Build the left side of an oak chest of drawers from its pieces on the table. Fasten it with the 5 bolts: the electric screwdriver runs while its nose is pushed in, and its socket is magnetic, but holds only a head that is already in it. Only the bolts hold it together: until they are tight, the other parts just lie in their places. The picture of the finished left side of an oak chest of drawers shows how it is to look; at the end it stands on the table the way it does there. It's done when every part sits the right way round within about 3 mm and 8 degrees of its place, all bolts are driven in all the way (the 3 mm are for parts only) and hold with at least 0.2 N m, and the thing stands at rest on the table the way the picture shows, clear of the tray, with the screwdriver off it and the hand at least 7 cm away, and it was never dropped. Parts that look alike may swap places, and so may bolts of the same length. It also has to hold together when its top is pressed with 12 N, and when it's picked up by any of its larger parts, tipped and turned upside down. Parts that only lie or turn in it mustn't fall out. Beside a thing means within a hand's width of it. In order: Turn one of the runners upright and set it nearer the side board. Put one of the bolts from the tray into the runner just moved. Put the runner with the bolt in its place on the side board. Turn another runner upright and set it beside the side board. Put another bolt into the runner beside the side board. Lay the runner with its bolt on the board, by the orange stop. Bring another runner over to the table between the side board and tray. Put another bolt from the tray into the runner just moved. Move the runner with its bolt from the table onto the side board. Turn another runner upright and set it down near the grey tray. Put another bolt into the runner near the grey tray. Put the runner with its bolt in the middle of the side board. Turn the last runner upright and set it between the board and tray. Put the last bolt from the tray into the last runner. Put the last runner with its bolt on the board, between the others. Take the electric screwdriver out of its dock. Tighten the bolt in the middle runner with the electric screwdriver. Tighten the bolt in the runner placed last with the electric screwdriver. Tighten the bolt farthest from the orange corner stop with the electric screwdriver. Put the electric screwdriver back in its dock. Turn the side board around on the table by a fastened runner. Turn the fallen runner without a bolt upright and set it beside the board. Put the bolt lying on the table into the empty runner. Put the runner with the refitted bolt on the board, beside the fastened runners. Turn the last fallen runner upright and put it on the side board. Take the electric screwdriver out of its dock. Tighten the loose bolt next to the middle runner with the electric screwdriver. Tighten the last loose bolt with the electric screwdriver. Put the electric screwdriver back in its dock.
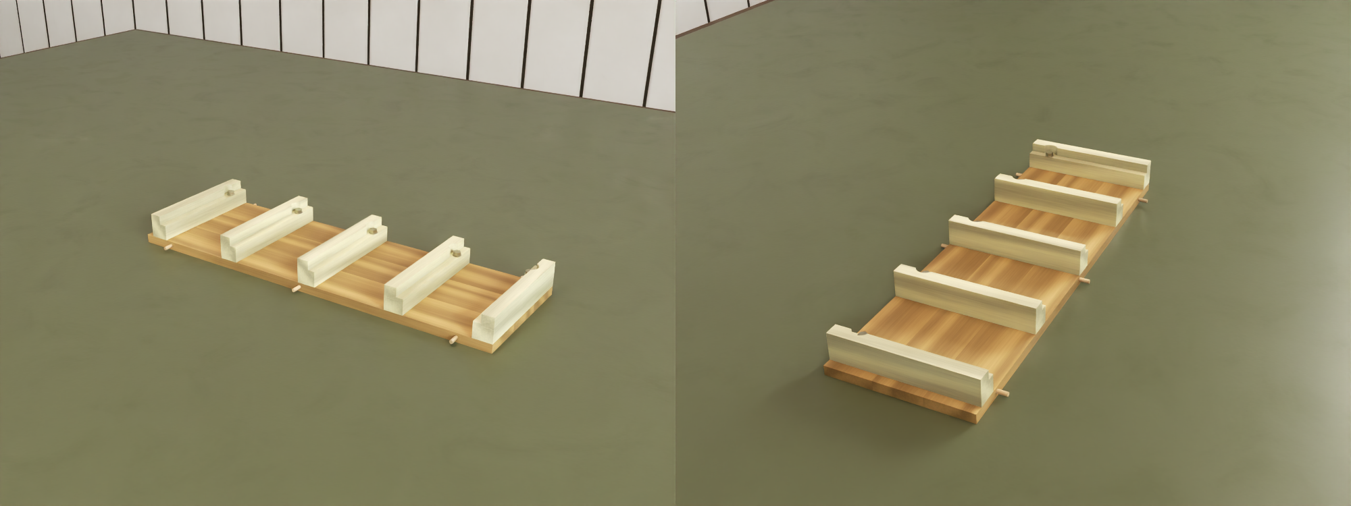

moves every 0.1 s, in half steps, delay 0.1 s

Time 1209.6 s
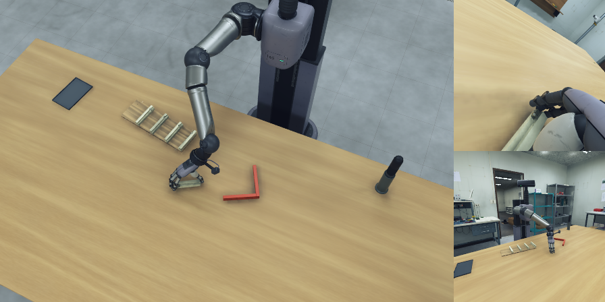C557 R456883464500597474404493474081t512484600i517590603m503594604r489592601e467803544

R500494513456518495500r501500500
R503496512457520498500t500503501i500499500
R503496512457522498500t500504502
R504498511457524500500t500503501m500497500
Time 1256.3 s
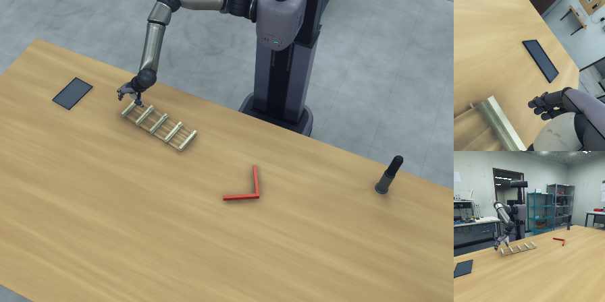C557 R397874554498600501408498538076t513495604i518582605m503584605r489584602e442789603

R526480489508470496500t500506500i500495500m500495500r500495500
R538476483512458497500t500504500i500495500m500497500r500497500
R555472476515448496500t500502500i500498500m500499500
R570470467518438496500t500512501i500495501m500495500
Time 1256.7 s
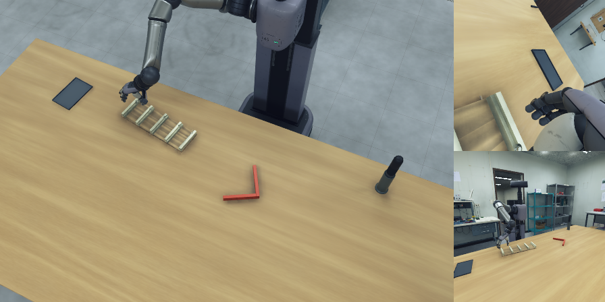C557 R402871552499600507402498518063t513501604i518577605m503577605r489577602e442786605

R583472462520434497500t501524498i500488500m500492499
R590474460521432498500t502528497i499485500m500491499
R597476457522430501500t500492499i500503499m500503500
R601478455520430503500
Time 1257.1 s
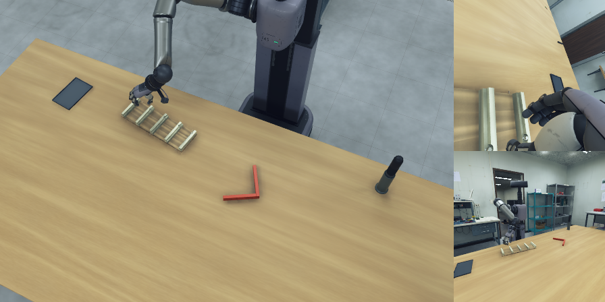C557 R415866546496598517402499480032t514523604i517566606m503570605r489577602e445780604

R608480453519430504500
R612482454520430507500i500504500
R614482455518430509500t500497500
R614482455517430510500e530474467
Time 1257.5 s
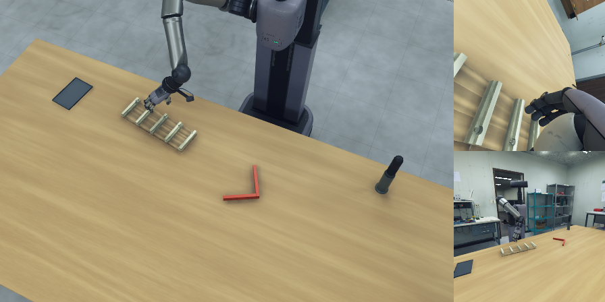C557 R433863537482595525420500439060t513503604i518576605m503576605r489577602e449775599

R611482455516430512500
R611484455515430514500
R611486455514430515500
R614486455512430517500
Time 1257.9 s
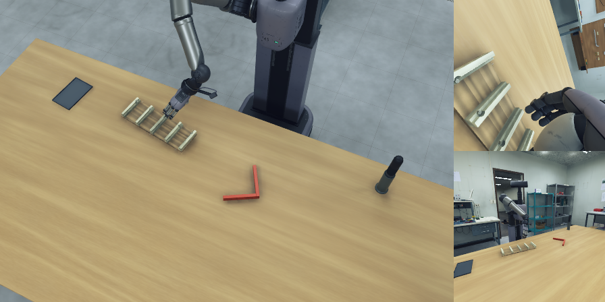C557 R448860531467592523446501416060t513503604i517576605m503576605r489577602e455771593

R616488455510430517500
R618490456508430519500e545486456
R620490457506430519500
R617488457506430519500
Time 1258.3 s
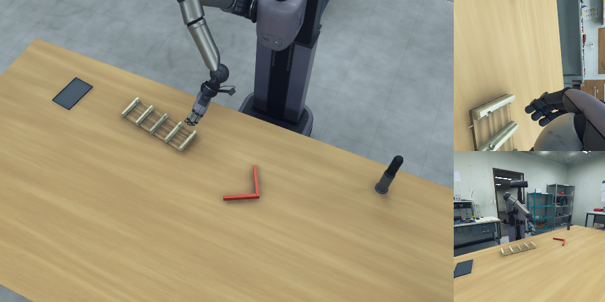C557 R465858522450586511482502402060t513503604i517576605m503576605r489577602e463768586

R614488458503430520500
R610488457500430520500
R608488459497430520500e540496470
R606490459496430519500
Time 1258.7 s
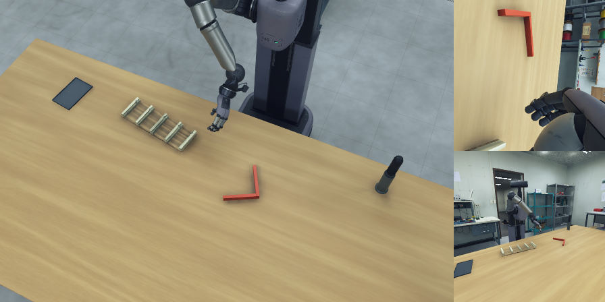C557 R483856514440580490521503402060t513503604i517576605m503576605r489577602e471766580

R607490457494430518500
R608492456493430520500
R609490454491430518500e530510473
R608492456490430517500
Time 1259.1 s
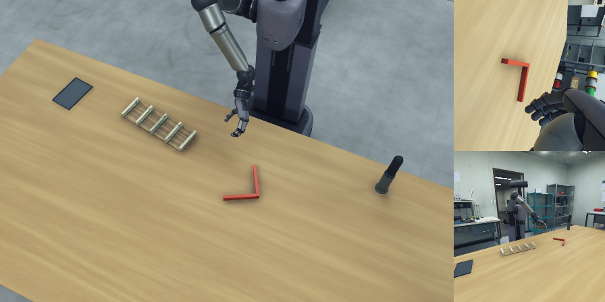C557 R501854505441572463557505418060t513503604i517576605m503576605r489576602e477767575

R605494456486430515500
R601494455485430514500
R599496454483430512500
R595494453482430511500e492544474
